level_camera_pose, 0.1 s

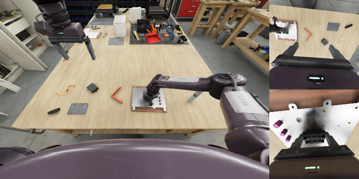R 124 688 394, 1 97 26, -100 0 4, 76. L -244 244 347, 0 100 0, -100 0 0, 110. Base. Head 0 55. Camera 729, 0 82 57, 100 0 0
R531672349501597526400500504076 L439561337500600500400500500110 B500500500 E500500

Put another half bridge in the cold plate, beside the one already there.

R531673348501597526400500504067
